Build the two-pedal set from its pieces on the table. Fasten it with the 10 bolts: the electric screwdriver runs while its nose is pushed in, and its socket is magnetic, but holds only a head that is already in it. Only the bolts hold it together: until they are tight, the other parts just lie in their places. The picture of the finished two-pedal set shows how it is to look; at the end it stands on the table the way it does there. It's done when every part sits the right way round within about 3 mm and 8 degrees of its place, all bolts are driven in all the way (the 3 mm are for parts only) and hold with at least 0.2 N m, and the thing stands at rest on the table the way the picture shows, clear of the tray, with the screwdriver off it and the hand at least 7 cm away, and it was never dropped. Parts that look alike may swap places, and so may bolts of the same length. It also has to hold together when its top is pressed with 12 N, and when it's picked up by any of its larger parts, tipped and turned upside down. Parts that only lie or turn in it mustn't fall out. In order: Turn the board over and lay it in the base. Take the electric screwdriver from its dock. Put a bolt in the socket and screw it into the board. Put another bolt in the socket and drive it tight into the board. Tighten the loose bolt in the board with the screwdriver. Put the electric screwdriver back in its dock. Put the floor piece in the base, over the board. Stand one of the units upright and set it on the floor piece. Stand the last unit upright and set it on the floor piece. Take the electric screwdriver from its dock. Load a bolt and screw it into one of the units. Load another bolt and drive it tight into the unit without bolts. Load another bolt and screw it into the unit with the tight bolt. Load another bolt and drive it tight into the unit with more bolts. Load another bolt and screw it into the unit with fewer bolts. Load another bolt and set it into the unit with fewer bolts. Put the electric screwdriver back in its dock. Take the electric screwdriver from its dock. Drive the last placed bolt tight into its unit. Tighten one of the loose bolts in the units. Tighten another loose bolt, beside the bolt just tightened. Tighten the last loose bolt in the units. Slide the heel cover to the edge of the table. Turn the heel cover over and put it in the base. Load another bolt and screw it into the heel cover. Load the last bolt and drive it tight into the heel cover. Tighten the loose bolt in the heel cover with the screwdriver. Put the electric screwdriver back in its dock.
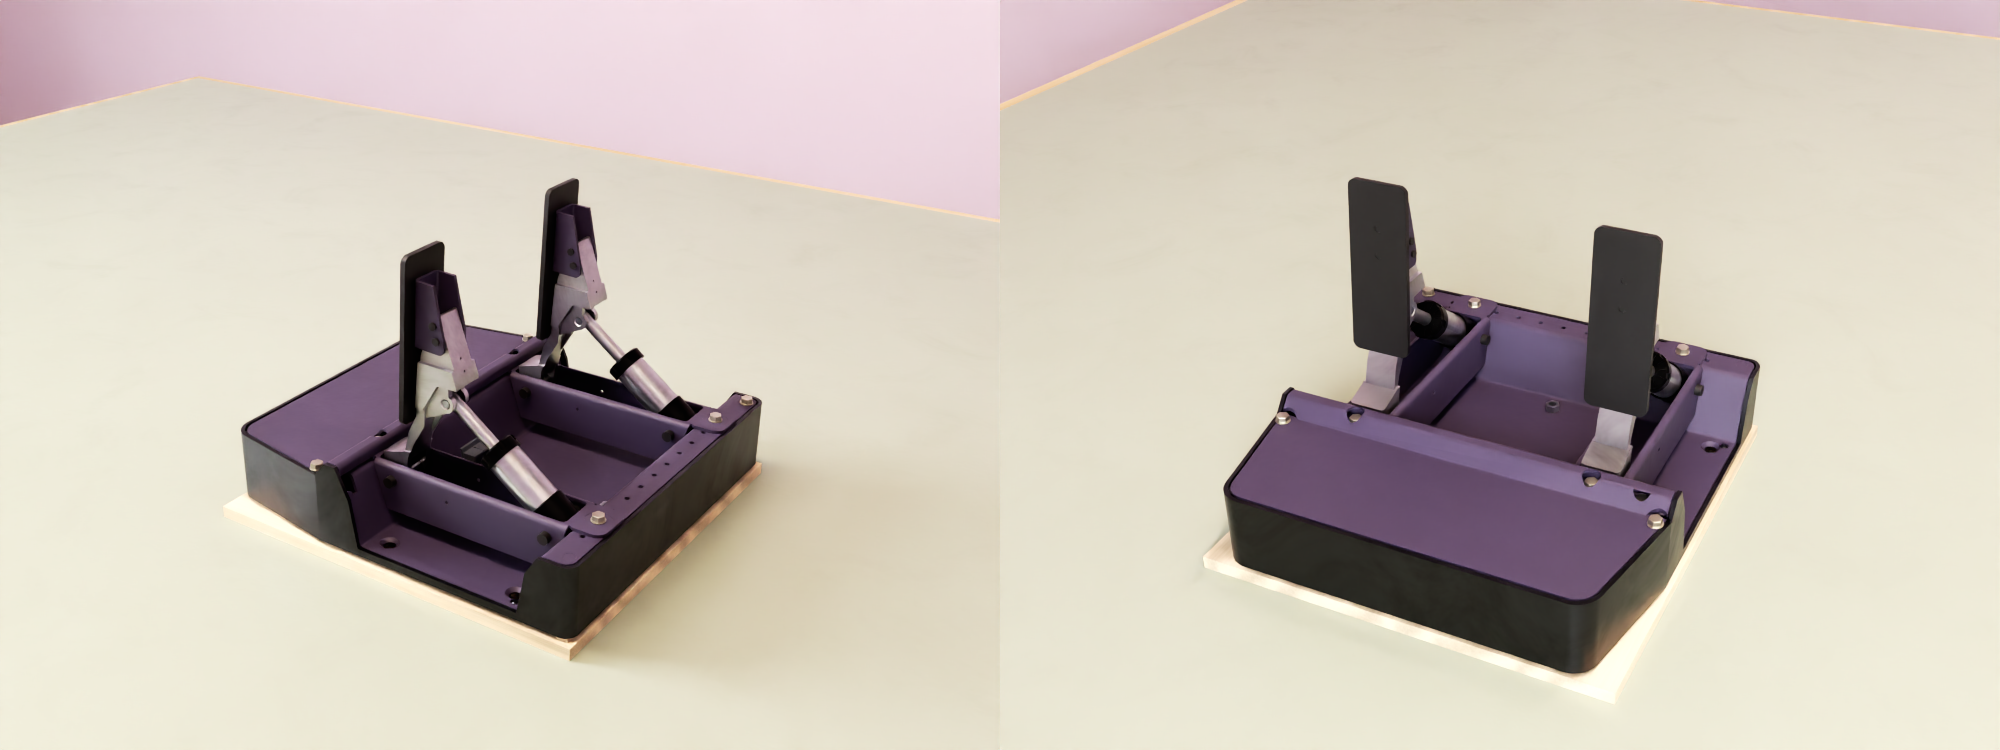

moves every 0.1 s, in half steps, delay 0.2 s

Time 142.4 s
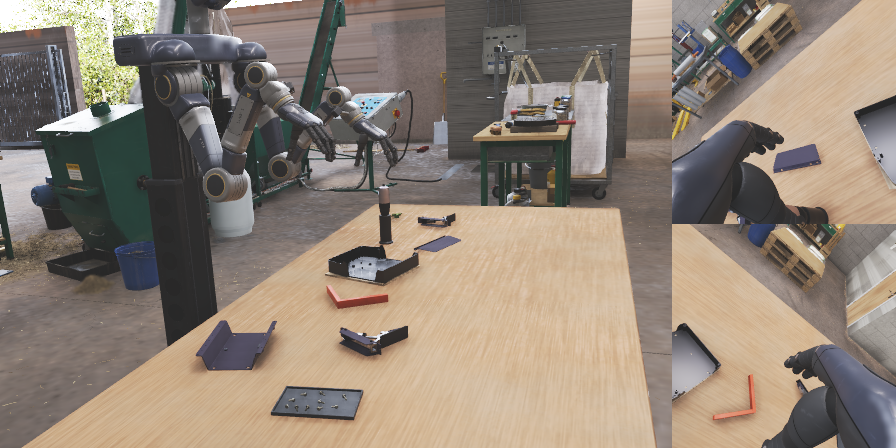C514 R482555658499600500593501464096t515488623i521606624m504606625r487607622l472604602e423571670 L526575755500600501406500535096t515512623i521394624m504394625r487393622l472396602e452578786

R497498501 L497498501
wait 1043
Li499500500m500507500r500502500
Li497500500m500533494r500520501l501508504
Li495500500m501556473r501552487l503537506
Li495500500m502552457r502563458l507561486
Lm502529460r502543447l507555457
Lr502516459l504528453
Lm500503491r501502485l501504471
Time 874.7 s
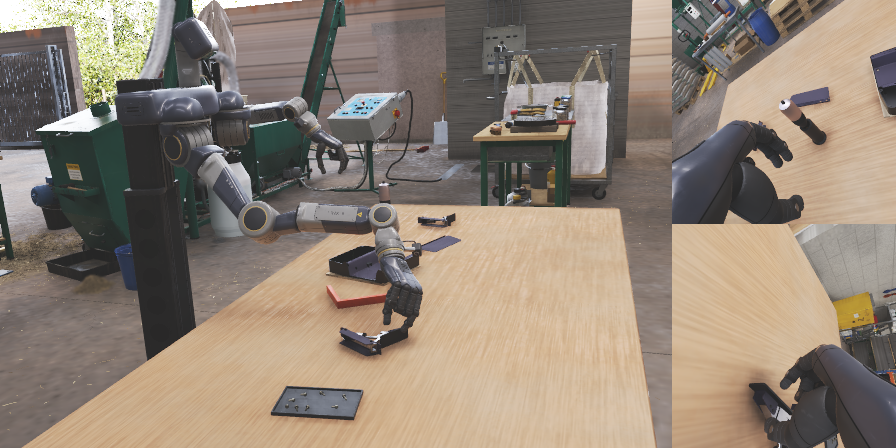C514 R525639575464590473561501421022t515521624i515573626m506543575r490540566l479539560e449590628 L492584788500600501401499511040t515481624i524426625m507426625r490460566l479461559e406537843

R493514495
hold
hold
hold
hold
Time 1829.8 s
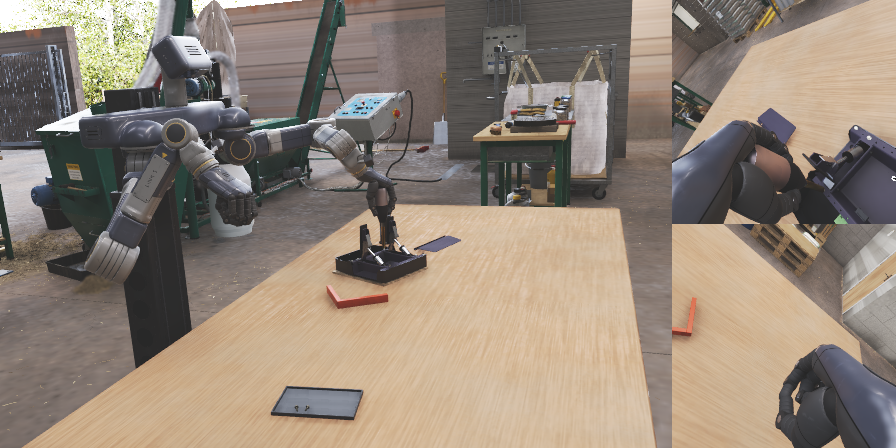C514 R443583592499600501593501464000t516544606i519550607m506543571r490541563l479539558e376592580 L528606715500600500413500452027t515474624i523431625m506432624r490457556l478458551e486551779

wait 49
Lm500507498
hold
hold
hold
Li500509498m500506498
hold
hold
hold
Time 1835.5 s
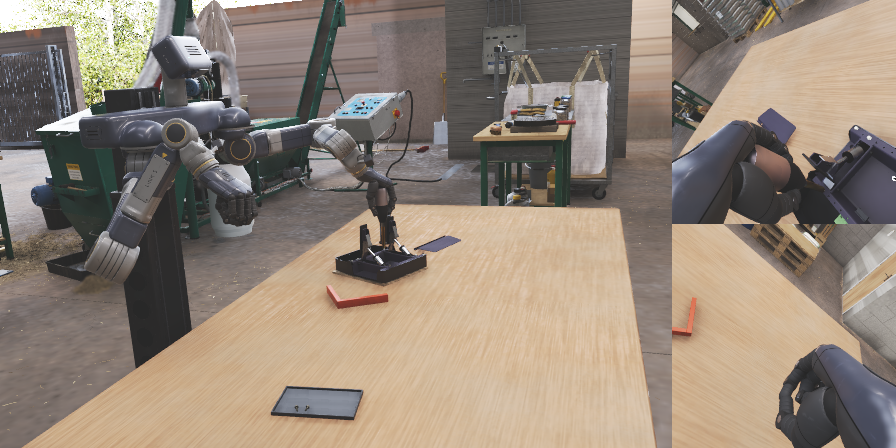C514 R443583592499600501593501464000t516544606i519550607m506543571r490541563l479539558e376592580 L528606715500600500413500452027t515474624i523431625m506432624r490457556l478458551e486551779

Lt502483495
Li498509498
hold
hold
hold
hold
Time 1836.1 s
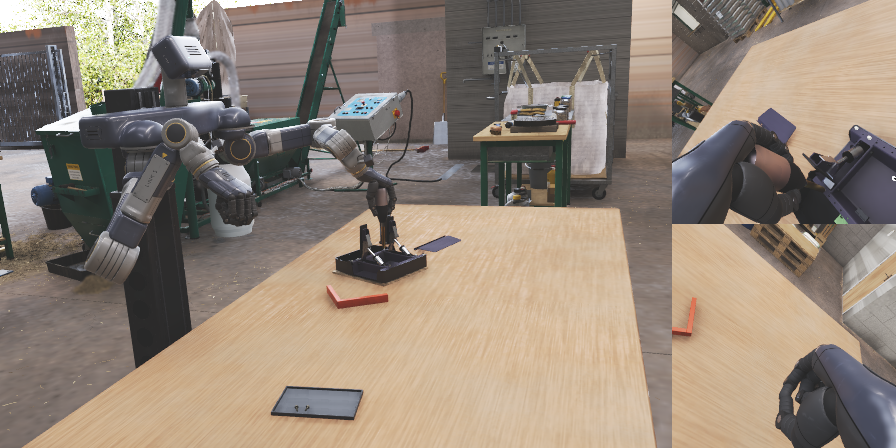C514 R443583592499600501593501464000t516544606i519550607m506543571r490541563l479539558e376592580 L528606715500600500413500452027t515474624i523431625m506432624r490457556l478458551e486551779

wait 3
Lt503482495
hold
hold
Lt503475491i499513496m500510496
L499506502t504466486i498518494m500514494
L499508502e500498500
L497510501t504465485i498519494m499516494
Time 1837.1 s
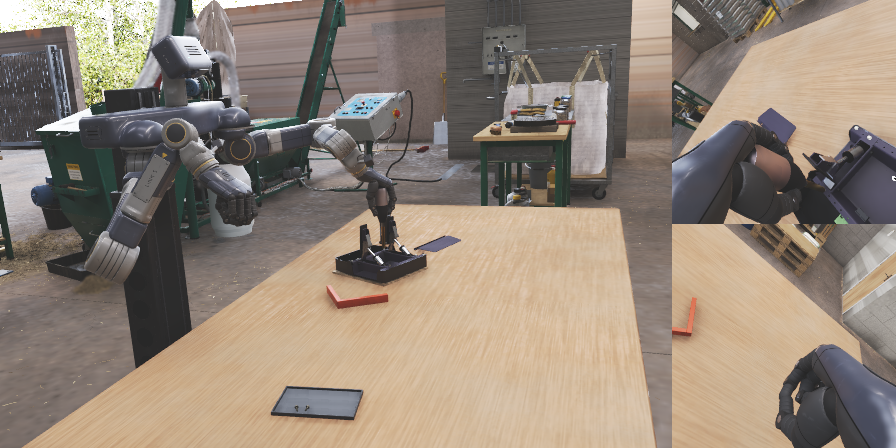C514 R443583592499600501593501464000t516544606i519550607m506543571r490541563l479539558e376592580 L528606715500600500413500452027t516474624i524432625m506432624r490457556l478458551e486551779

L497510501
L497510501
Lt504465485i497519494
L497510501
hold
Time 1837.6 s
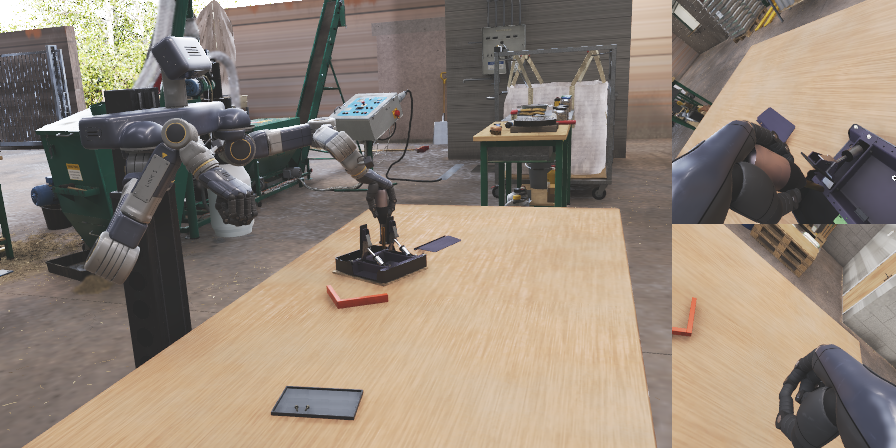C514 R443583592499600501593501464000t516544606i519550607m506543571r490541563l479539558e376592580 L528607715500600500413500451026t515473624i524432625m505433624r490457556l478458551e486551779

L497512503
L499512504
L499514504
L499514502
L499516502
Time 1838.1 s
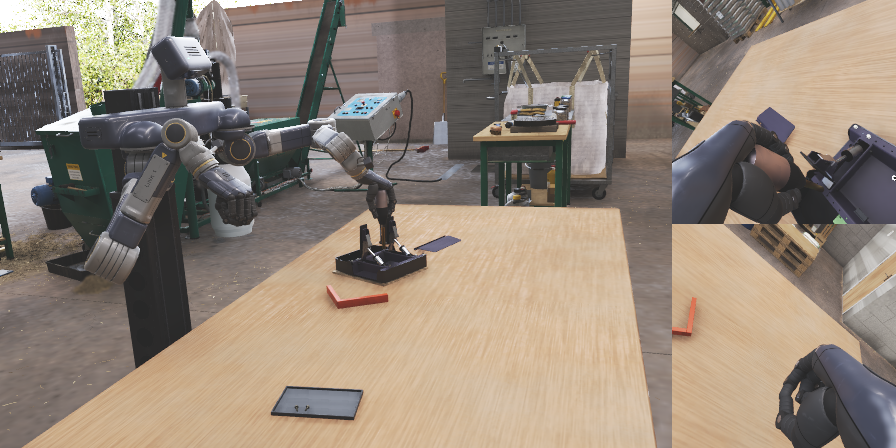C514 R443583592499600501593501464000t516544606i519550607m506543571r490541563l479539558e376592580 L528607715500600500413500451026t515473624i524432625m505433624r490457556l478458551e486552779

hold
hold
hold
L497516503
hold
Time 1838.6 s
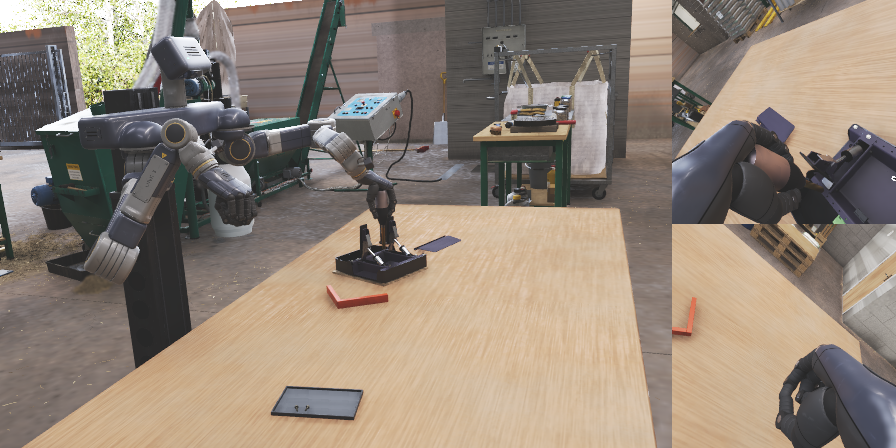C514 R443583592499600501593501464000t516544606i519550607m506543571r490541563l479539558e376592580 L528608715500600500413500451026t515473624i523432625m505433624r490457556l478458551e486552779

hold
hold
hold
hold
hold
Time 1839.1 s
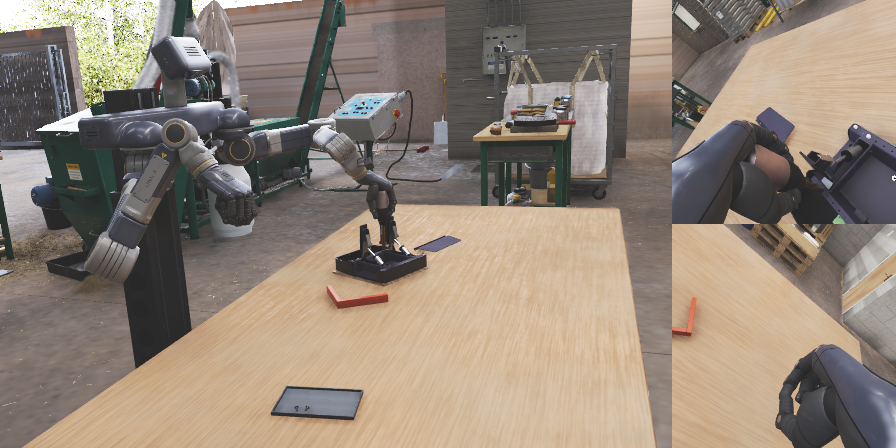C514 R443583592499600501593501464000t516544606i519550607m506543571r490541563l479539558e376592580 L528608715500600500413500451026t515473624i523432625m505433624r490457556l478458551e486552779

hold
hold
hold
hold
hold
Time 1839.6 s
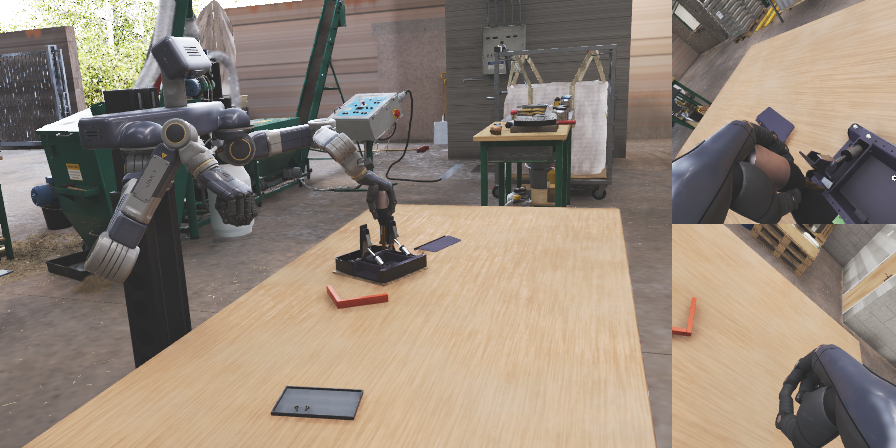C514 R443583592499600501593501464000t516544606i519550607m506543571r490541563l479539558e376592580 L528608715500600500413500451026t515473624i523432625m505433624r490457556l478458551e486552779

hold
hold
hold
Lt502464485m501514495
Lt494464485i498521493m501511495
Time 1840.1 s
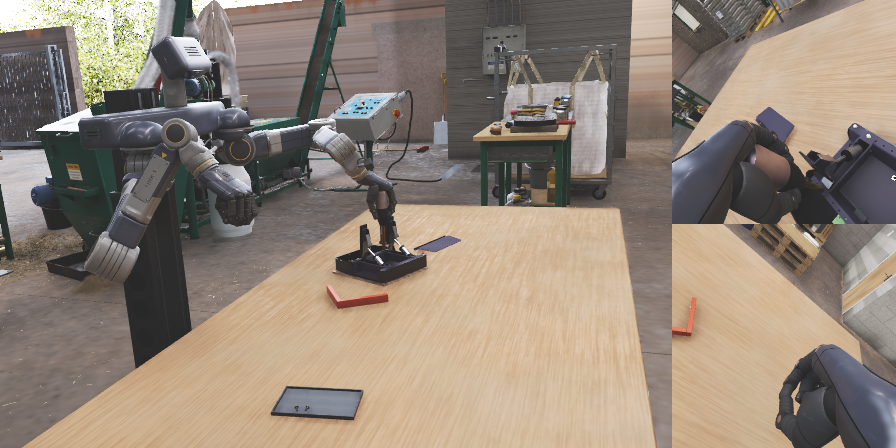C514 R443583592499600501593501464000t516544606i519550607m506543571r490541563l479539558e376592580 L528608715500600500413500451025t520474624i523431625m505435624r490457556l478458551e486552779

Lt491464485m501509496
Li498520494m500512495
Lm500514495
Lt502465485m500515494
hold
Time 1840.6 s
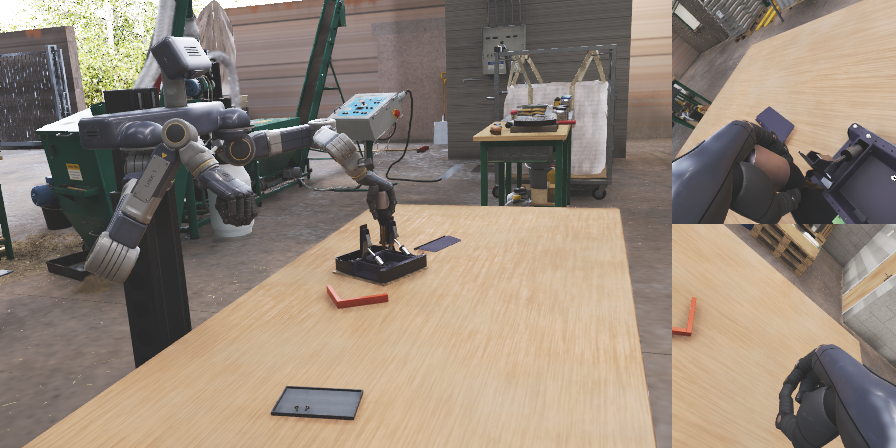C514 R443583592499600501593501464000t516544606i519550607m506543571r490541563l479539558e376592580 L528608715500600500413500451026t514473624i523432625m506432624r490457556l478458551e487552779

hold
hold
hold
Lt504464486
hold
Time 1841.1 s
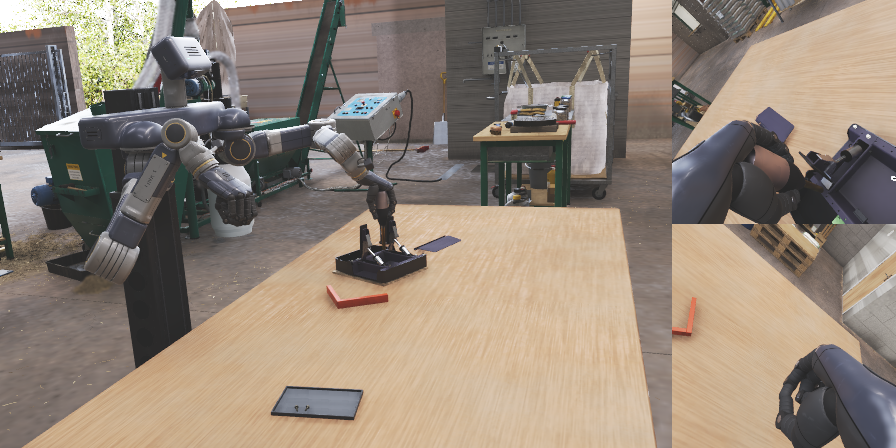C514 R443583592499600501593501464000t516544606i519550607m506543571r490541563l479539558e376592580 L528608715501600500413500451026t514473624i523432625m506433624r490457556l478458551e486552779

hold
L497510503t503469488i498516495m500512496
L497506503t502472490i498515496m500511497
L497502503t502474491i498513496m501509497
L497498501t502477493i498512497m500508498
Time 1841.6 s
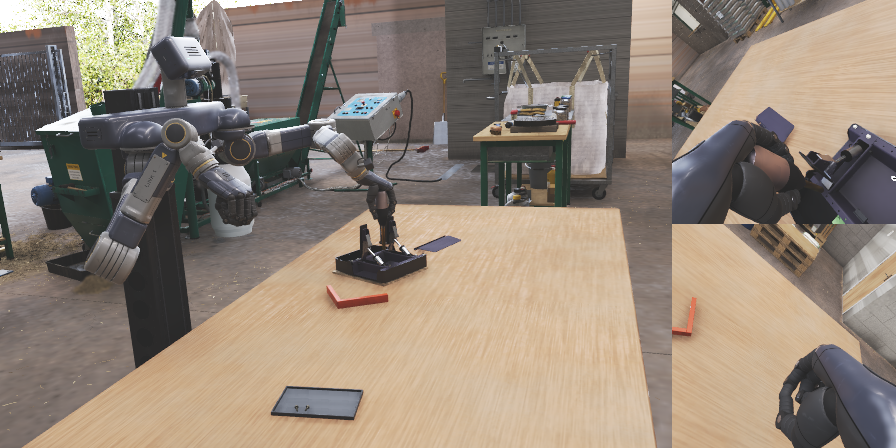C514 R443583592499600501593501464000t516544606i519550607m506543571r490541563l479539558e376592580 L528608715501600500413500451026t514474624i524432625m506433624r490457556l478458551e486552779

Lt501489498i499506499m500504499
L497502501499500502500t499500500i500501500m499500500
L500502500t500501500i500499500m500499500
Lt500502500i500497500m500497500
L498504499499500502500
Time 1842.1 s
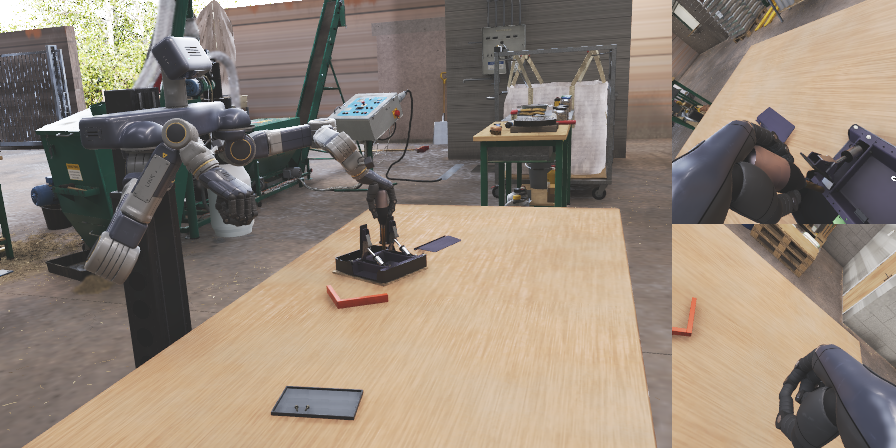C514 R443583592499600501593501464000t516544606i519550607m506543571r490541563l479539558e376592580 L528607715500600500413500451029t514476624i524431625m506432625r490457556l478458551e486552779

Li500501500m501499501r500501502l500501502
Lt501499500i500505500m501499501r500503510l501503509
hold
L499500502i500501500m500501500
Lt501491499i499504499m500505499r500500501l500499500
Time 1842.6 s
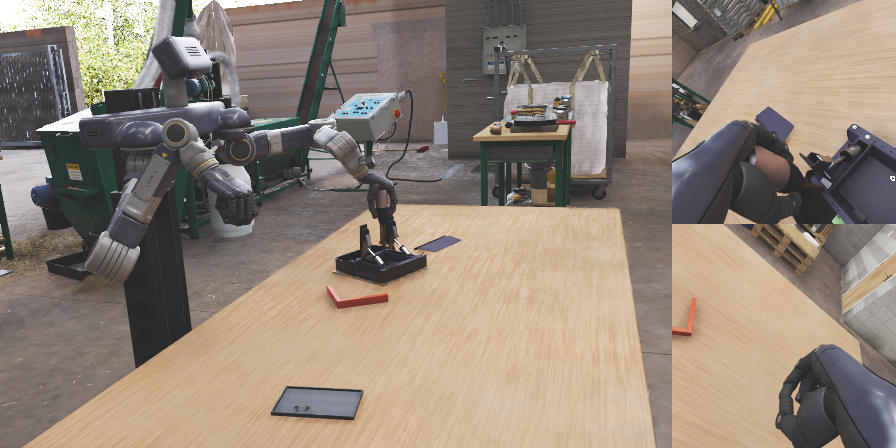C514 R443583592499600501593501464000t516544606i519550607m506543571r490541563l479539558e376592580 L528607715499600499413499451032t514477624i524430626m506429625r490458559l478460554e486552779

L497502501t502483496i499507498m499508497r500500497l500500497
Lt502480495i499510497m499509497l501500497
Lr500500497l501500497
Lt502480494i498511497m500509497r500500497
Ll500500497
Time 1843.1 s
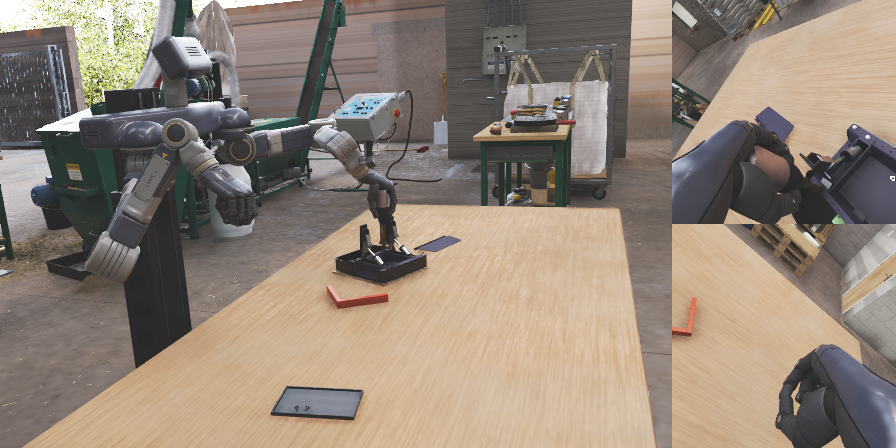C514 R443583592499600501593501464000t516544606i519550607m506543571r490541563l479539558e376592580 L528607715499600499413499451028t515474624i524432625m506431625r490460563l479461557e486552779

Lr500500497l500500498
L499496502l500500498
L499490502t501481494r500499497l500499498
L499478502
L497462501e498476499
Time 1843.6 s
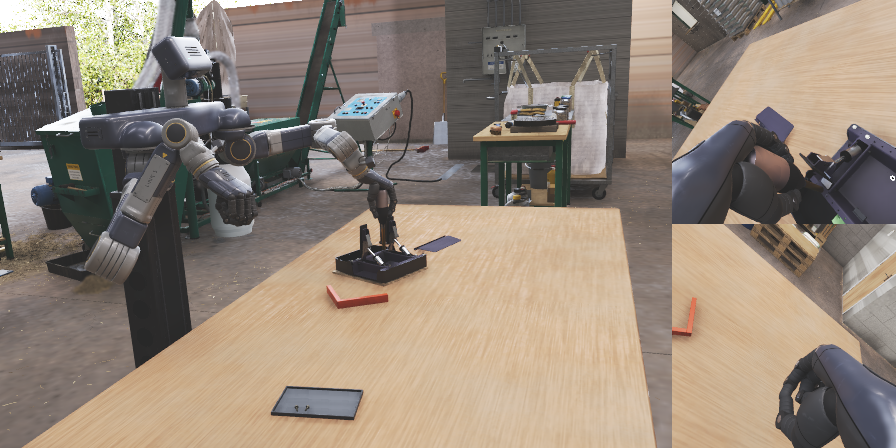C514 R443583592499600501593501464000t516544606i519550607m506543571r490541563l479539558e376592580 L528607715499600499413499451027t515474624i524432625m506432625r490460559l479461554e486552779

L496458501r500499498l500499499
L497466501
L500478500l500499499
Lr499499499l500499499
hold
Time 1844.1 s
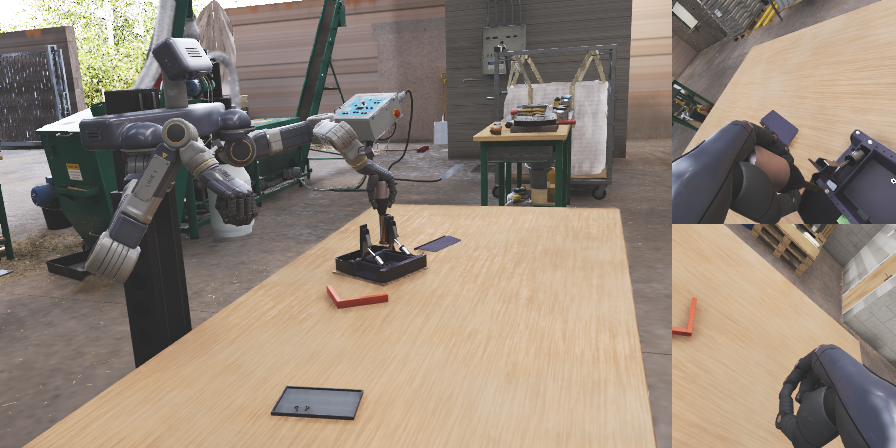C514 R443583592499600501593501464000t516544606i519550607m506543571r490541563l479539558e376592580 L528600715499600499413499451027t515474624i524432625m506432625r490459557l479459552e486548779

Lr500498499
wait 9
Lt501480494
hold
hold
hold
